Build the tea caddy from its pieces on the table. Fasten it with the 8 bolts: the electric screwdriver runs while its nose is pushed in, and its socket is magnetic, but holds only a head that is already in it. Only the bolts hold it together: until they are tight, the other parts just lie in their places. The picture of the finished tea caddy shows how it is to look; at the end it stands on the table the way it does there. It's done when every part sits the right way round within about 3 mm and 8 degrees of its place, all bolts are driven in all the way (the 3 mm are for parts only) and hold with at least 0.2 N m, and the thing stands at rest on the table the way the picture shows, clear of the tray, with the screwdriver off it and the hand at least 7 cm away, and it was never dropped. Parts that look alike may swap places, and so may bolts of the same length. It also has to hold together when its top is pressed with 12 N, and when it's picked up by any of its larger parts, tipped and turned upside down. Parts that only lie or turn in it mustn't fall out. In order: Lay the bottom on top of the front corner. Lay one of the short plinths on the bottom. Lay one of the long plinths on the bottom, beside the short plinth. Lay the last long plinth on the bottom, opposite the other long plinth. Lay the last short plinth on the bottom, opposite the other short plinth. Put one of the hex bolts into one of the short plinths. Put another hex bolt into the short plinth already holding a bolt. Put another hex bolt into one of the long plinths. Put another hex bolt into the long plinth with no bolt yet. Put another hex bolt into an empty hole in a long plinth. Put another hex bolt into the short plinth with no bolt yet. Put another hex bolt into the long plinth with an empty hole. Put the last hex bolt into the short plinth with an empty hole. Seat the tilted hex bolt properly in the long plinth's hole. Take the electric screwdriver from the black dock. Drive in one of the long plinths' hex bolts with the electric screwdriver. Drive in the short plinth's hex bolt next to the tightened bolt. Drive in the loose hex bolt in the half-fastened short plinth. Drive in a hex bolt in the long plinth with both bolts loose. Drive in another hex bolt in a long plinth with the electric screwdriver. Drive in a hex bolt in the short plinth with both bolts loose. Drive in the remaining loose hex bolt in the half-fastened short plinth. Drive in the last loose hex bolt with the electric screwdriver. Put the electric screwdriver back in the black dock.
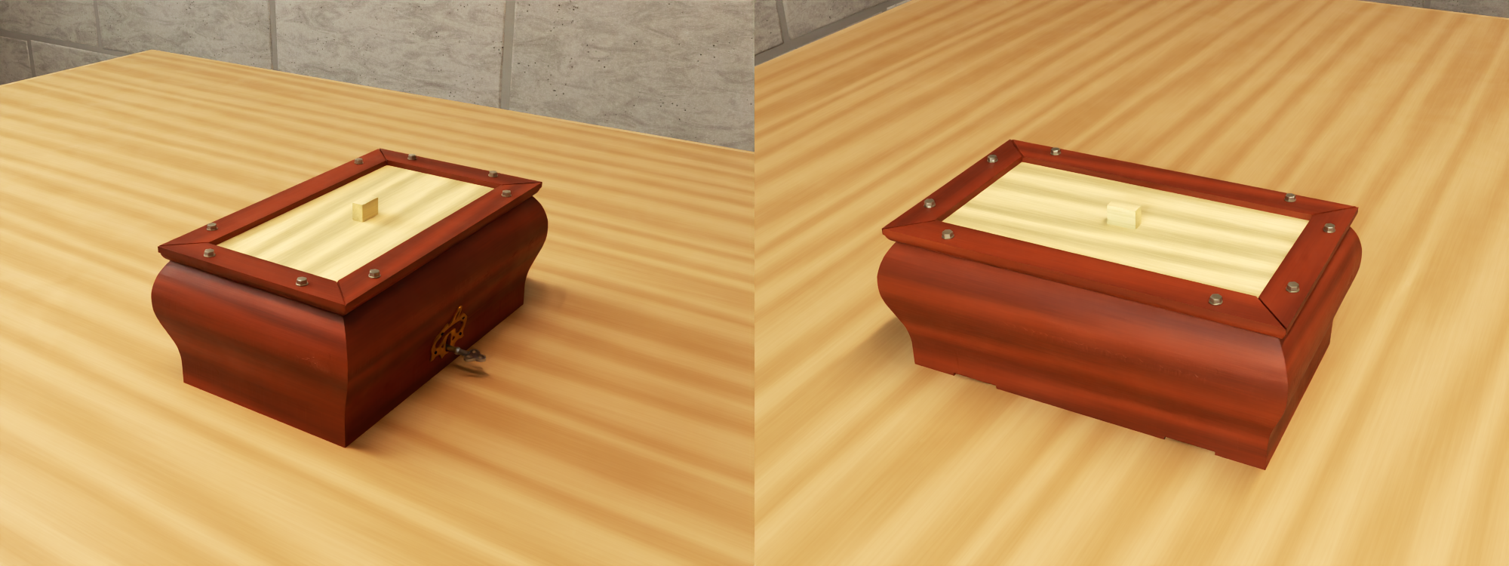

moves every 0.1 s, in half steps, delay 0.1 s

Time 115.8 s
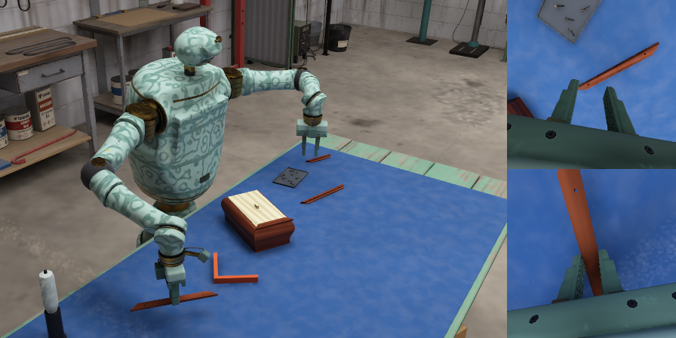C527 R454759556500600500531500405020e398688601 L558733736501600500600499494034e552684808

hold
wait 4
B495504500
B486511500
B476518500
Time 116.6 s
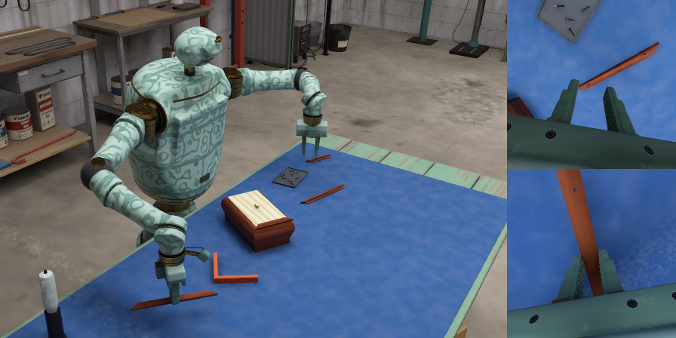C527 R454760557500600501531500405020e398688602 L558733737501600501600499494034e552684809

B468524500
B463527500
B462527500
B467525500
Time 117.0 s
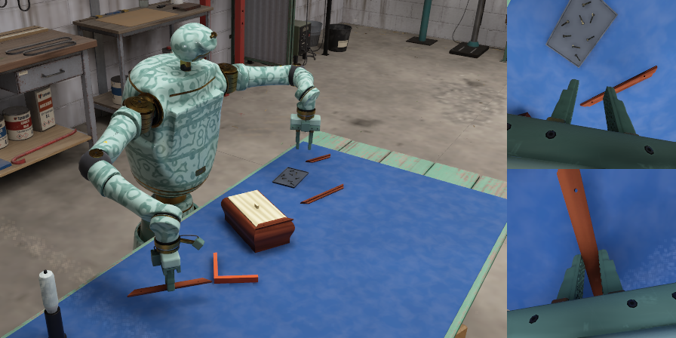C527 R448759573500600500531500405020e392688617 L552733753501600501600499494034e546684824

B474520500
B484511500
R500502497501500501500
hold
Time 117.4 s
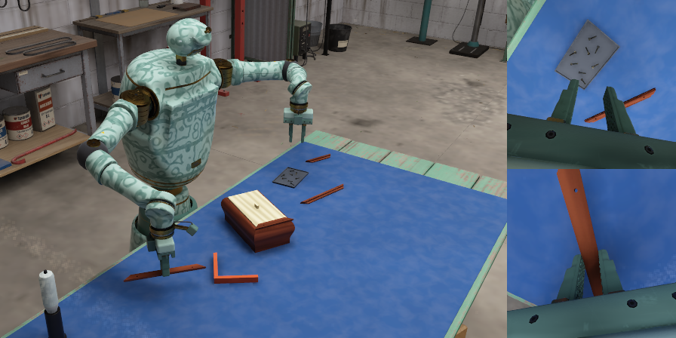C527 R443759586500600500531500405020e387688630 L547733766501600500600499494034e541684838

hold
hold
hold
R499500499
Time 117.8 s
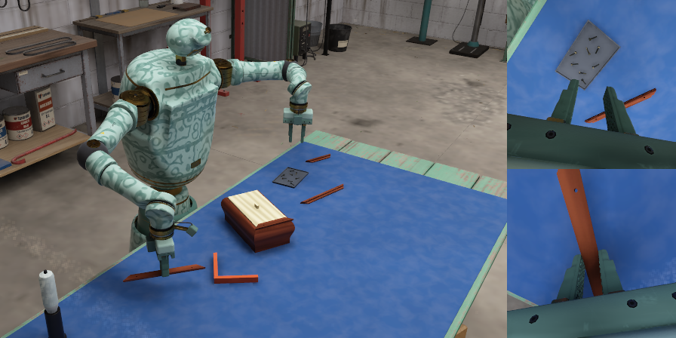C527 R443759586500600500531501405020e387688630 L547733766501600500600499494034e541684838

hold
hold
hold
hold
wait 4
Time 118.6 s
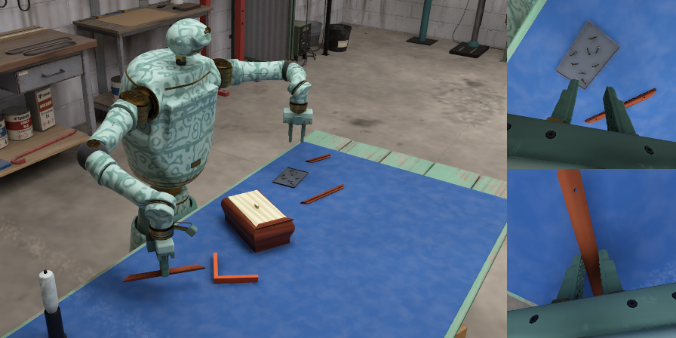C527 R443759586500600500531500405020e387688630 L547733766501600500600499494034e541684838

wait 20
L500500500500500500503
R503492506500502500500 L504500496500504500500
R507480513500508500500 L511502491500508500500
R520460525500516500500 L525512480500516500500
R531440542500524500500 L538524467500528500500
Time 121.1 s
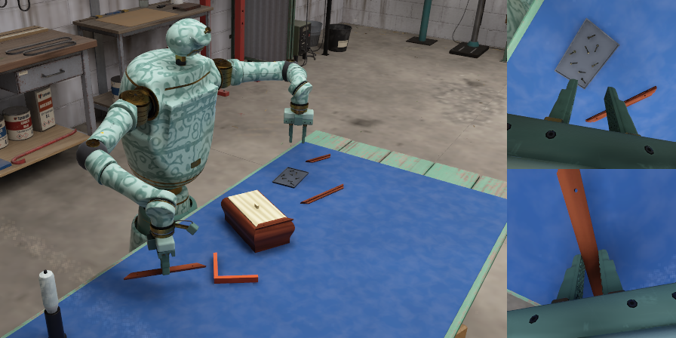C527 R444757587500600500528500404020e387687630 L548734765501600501600499491037e542684836

R541434555500530500500 L549540456499536499500
R546438565501534501500 L560554450499542499500
R549450570501536501500 L563562447499544499500
R551462573503538500500 L562564446499544499500
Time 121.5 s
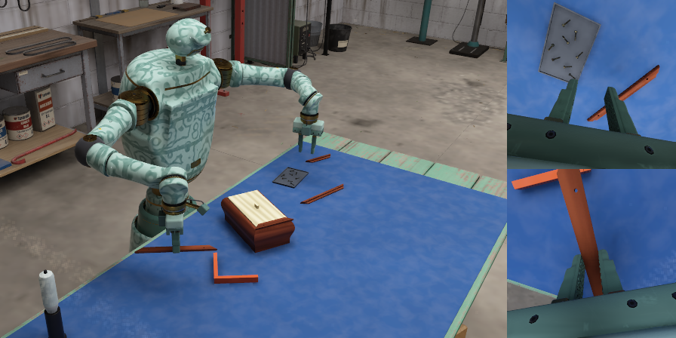C527 R452744598500600499507499400020e386684630 L559742756500600501594500466037e544691826

R551476573503538500500 L562566443499544499500
R551490573500538500500 L563568442499544496500
R553496575500540500500 L558566447499540496500
R553498577501542499500 L546558459497532497500
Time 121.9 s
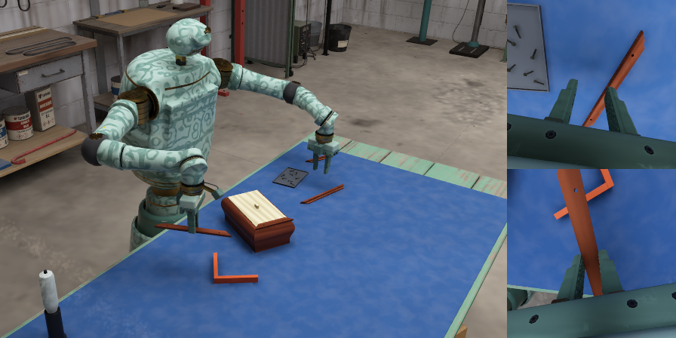C527 R463739614500600499478499402020e392682629 L572757743499600501578501437037e544701809

R556498577501544499500e551488497 L532542473497522497500
R560500579500544500500 L517526486499512496500
R559500577500544500500 L508514494
R556500577501544499500 L503506497499502499500
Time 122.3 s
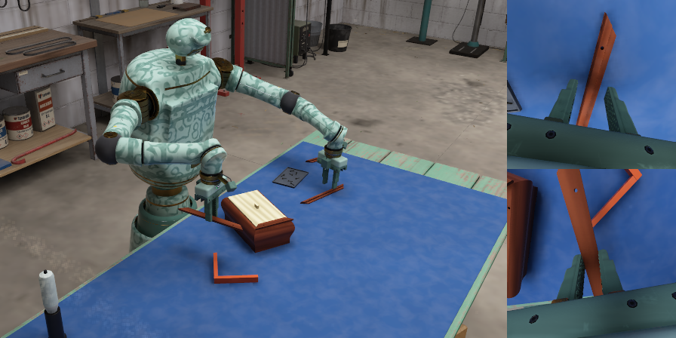C527 R475739630500600499448499415020e404680628 L580766737500600500566500425037e542706798

R556500577501542499500
R557500579500542500500
R553506572499538499500
R541516561500532497500
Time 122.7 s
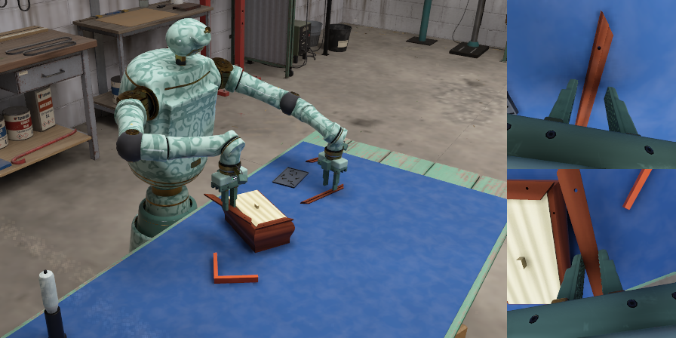C527 R488739647499600499423499436020e419678630 L580767736500600500565500424037e542706797

R530524544501524499504
R514532525501514499500
R506530514501508499500
R500520506
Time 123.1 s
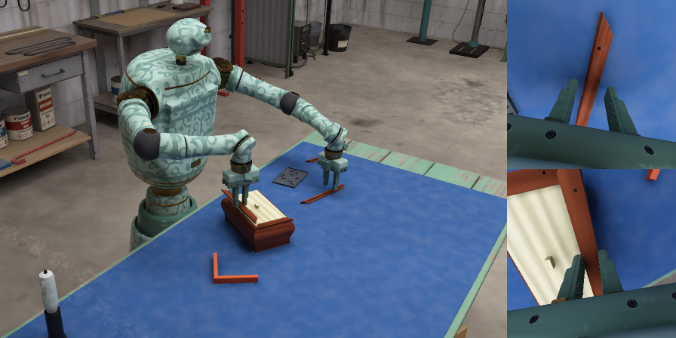C527 R495744657499600500413499451020e429680632 L580767737500600500565499424037e542706798

R499510501
hold
hold
hold
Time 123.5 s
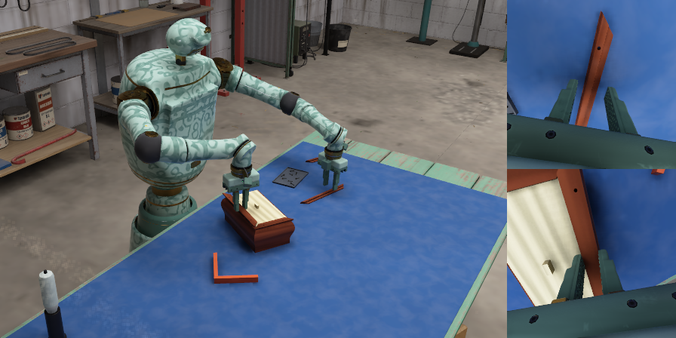C527 R495748658500600500412500453020e429681633 L580767737500600499565499424037e542706798

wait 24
R499498501500500500507
R499500501499500499500 L500502500
R499504501500500497500 L501508501
R499506504501500496500 L500516500
R500508503 L500522500
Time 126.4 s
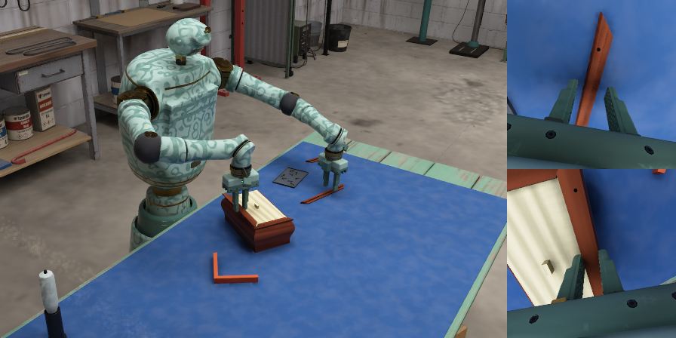C527 R495748658501600500412501453021e429682633 L580769737500600500565499424037e542706797

R499508501 L499522501
R500506503 L499518501
L500510500
R503500503
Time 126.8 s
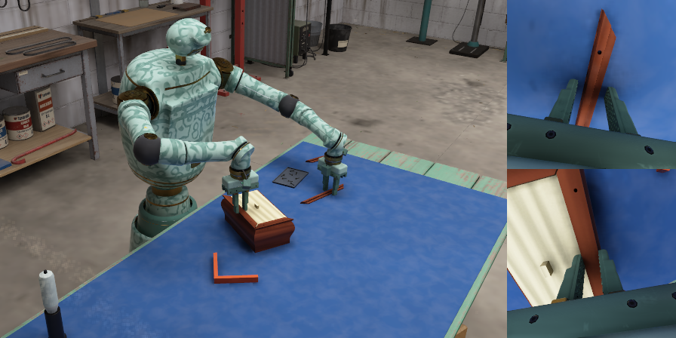C527 R495750659502600500412502453021e428683632 L580773737500600500565500424037e541708796

R503502503 L500500500
R503504503
hold
R499500501
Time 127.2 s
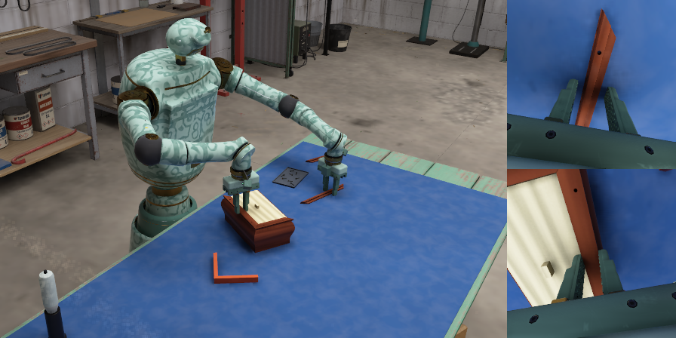C527 R496750659502600500412502453021e429683633 L580773736500600499565499424037e541709796

L500500500500500500497
hold
L500500500500500500497
hold
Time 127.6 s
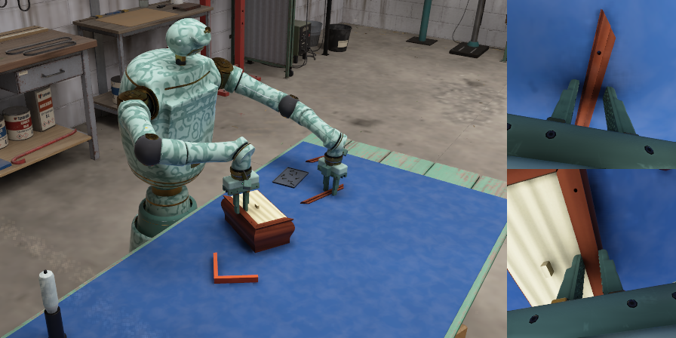C527 R496750659502600500412502453021e429683633 L580773736500600499565499424031e541709796

L500500500500500500497
hold
L499500501500500500497
hold
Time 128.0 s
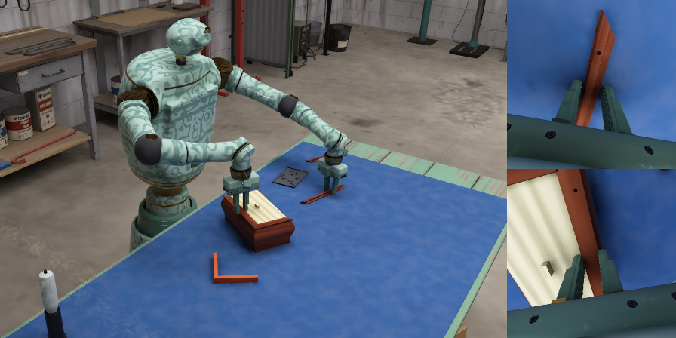C527 R496750659502600500412502453021e429683633 L580773736500600499565499424025e541709796

L499500501500500500497
hold
L500500500500500500497
hold
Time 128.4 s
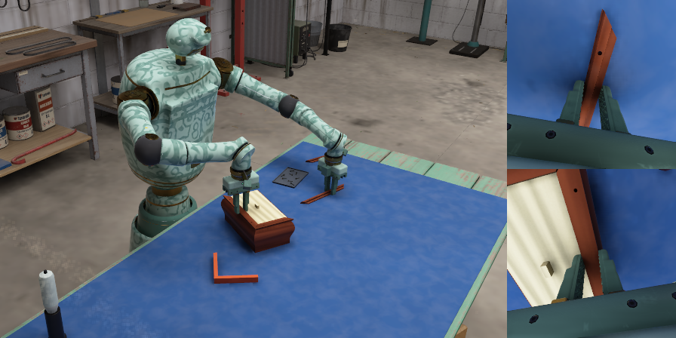C527 R496750659502600500412502453021e429683633 L580773736501600499565499424021e541709796

L500500500500500500497
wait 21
R500498500500500500492
hold
hold
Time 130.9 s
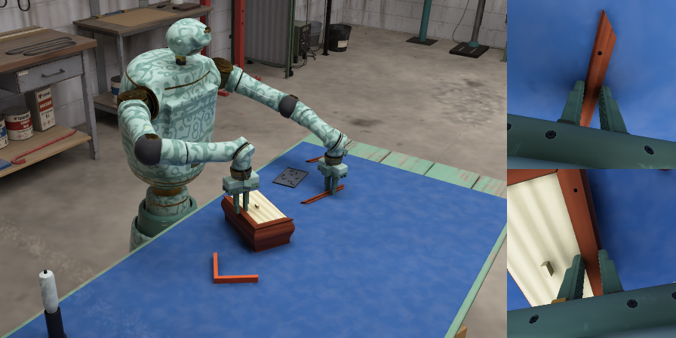C527 R496750659502600500412502453020e429683633 L580773736501600499565499424021e541709796

hold
R499498499500500500504
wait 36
R500500500500500500514 L499500501500500500492
R500500500500500500505
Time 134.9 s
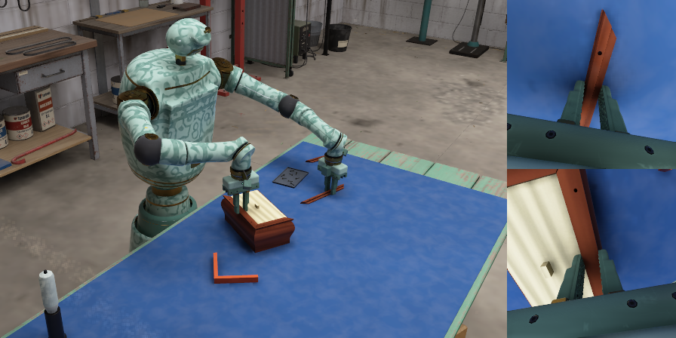C527 R496750659502600500412502453020e429683633 L580773736501600499565499424021e541709796

hold
R499492501 L499492501
R499480501 L499480501500500500504
R499458504503498497500 L496458499499496501500
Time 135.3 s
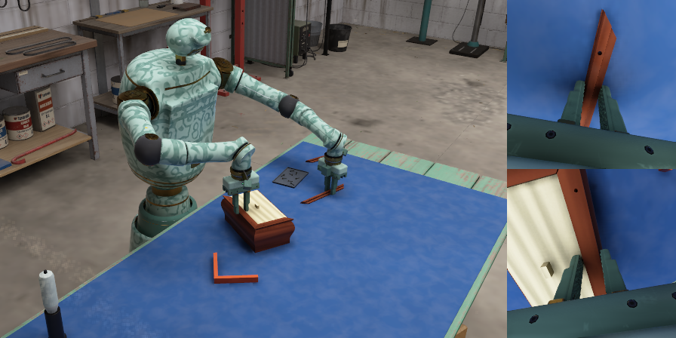C527 R496750659502600500412502453025e429683633 L580773736501600499565499424020e541709796

R499434507508496494511 L489436497496492504500
R502420516517492489500 L476420493489484509500
R503416528528488480500 L460414486483474514500
R503422537537486474500 L443414481479466521500
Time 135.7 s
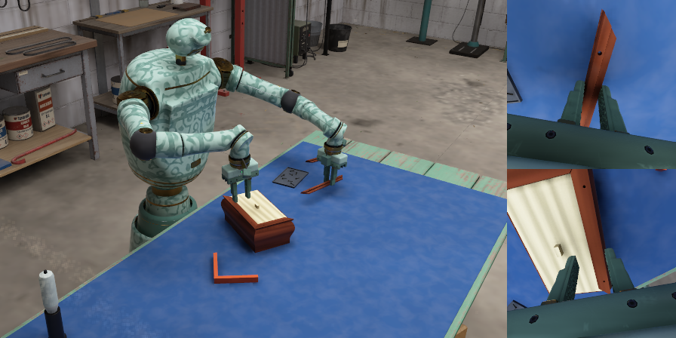C527 R496737661507599507414510450036e425678631 L578760736498600495570498429020e543704801

R500430540542484469500 L431412476475460528500
R502444541544484464500 L426408478473456533500
R503462542544484461500 L429406481476456536500
R503478542545484460500 L432408478476458538500
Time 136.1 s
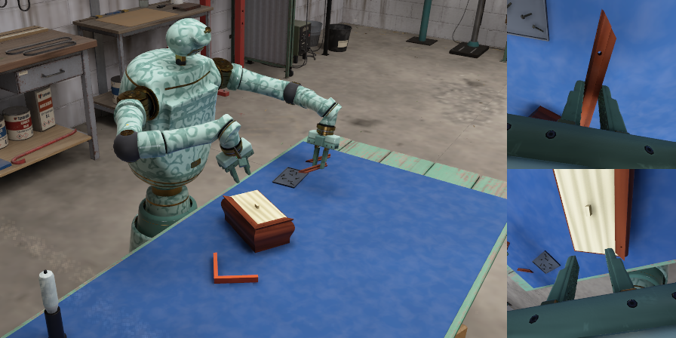C527 R497722669526589537426543449036e413680629 L564742731485596475588501453020e545699811

R502486541544486459500 L431412474478460543500
R502488541542488457500 L431426474479462544500
R502488541541488456500 L431442476481462545500
R502488538541490456500 L433462479482464547500
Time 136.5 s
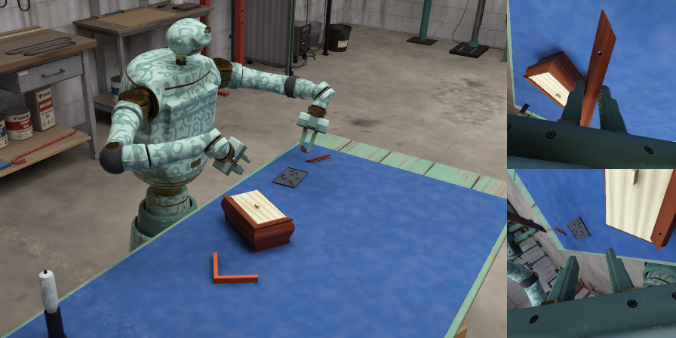C527 R497718678544561565450577461036e403690629 L549724726470584454595523480020e545695818

R499488538541492456500 L433478479485466550500
R497490534538494456500 L432488478486470551500
R497490531535496459500e483582528 L431492479486472554500
R499490524529498467500e490582533 L431490479486474554500e485532527
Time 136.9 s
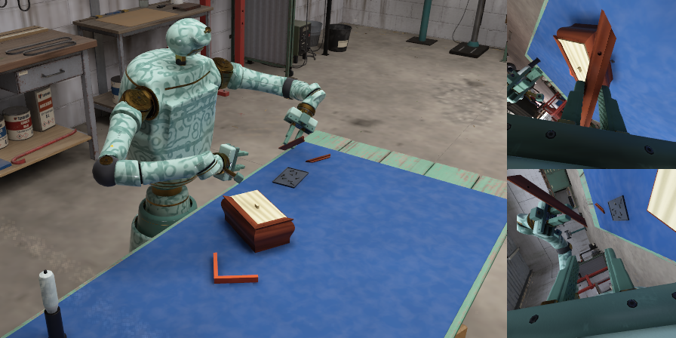C527 R497716686554524581481597484036e396703632 L535718722458565436584554499020e542700825

R497494517520500477500e495568531 L433490479488478555500
R502498516513500487500 L436490479489480557500
R507498518506500494500e510530515 L438490481491482558500
R516498530e521530515 L438490483491486558500
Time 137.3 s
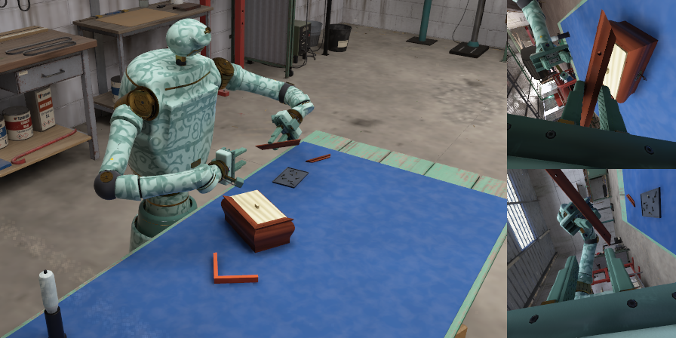C527 R498714690555501583499600499036e395717638 L520717717449539424555583506020e539708829

R524498541 L439490485491490558500
R529498548e538526515 L445490488492494551500
R531498551 L453492490493496544500
R526498542 L467494493496498530500
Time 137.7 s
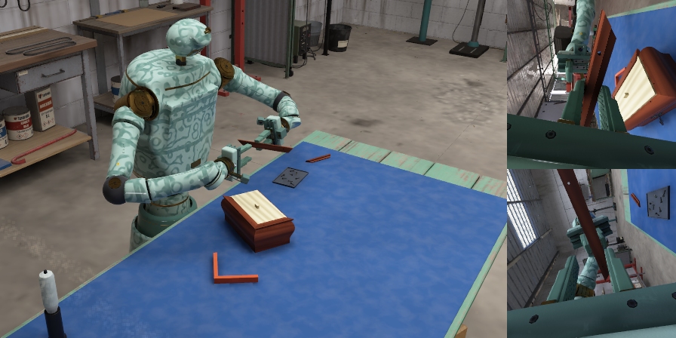C527 R503714698555500583500600500036e402723641 L507715714444512418516599504020e533718830

R519500530500500500500 L482496496497500517500
R510500515 L490498499499500507500
hold
hold
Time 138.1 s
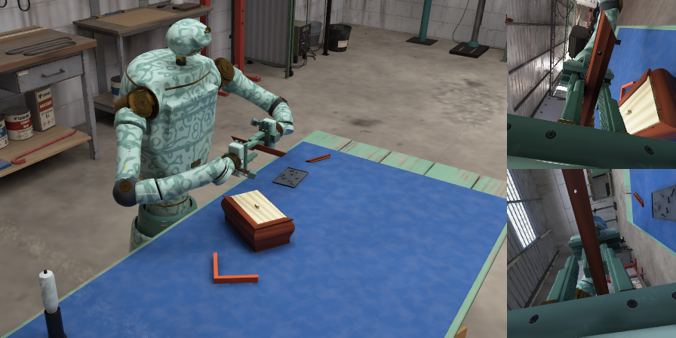C527 R507714705555500584500600500036e408725643 L503714712444501417500600502020e530723829

hold
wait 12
R500500503
R500502506500502500500
R503502511
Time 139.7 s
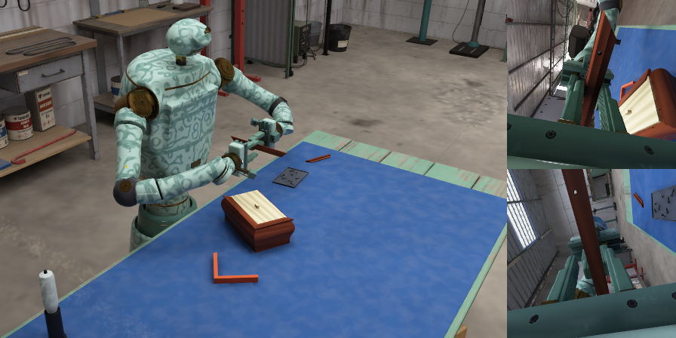C527 R507714705555500583500600500036e408725643 L502714713444502417500600502020e530723830

R507500516
R509500514
R506500511
hold
